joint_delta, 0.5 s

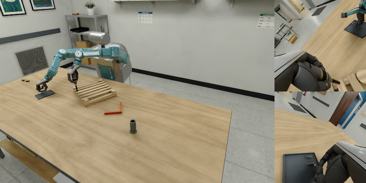R joints 122 22 -121 64 67 -68 115, 777 -263 19, 24 7 -97, 51 -86 6, 0, tips 18 40 106, 19 53 108, 6 45 63. L joints 140 21 -107 84 92 -69 54, 652 72 164, -9 4 -99, -98 16 10, 25, tips 19 -28 123, 24 -67 125, 5 -68 124. Torso joints 99. Base. Camera 1487 1180 761, -75 -45 -49, -50 87 -2

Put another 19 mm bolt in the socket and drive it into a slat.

R515514498526506505494500t501503498i501496498m500500500 L509496510485512485486485t500469487i497516496m500516493
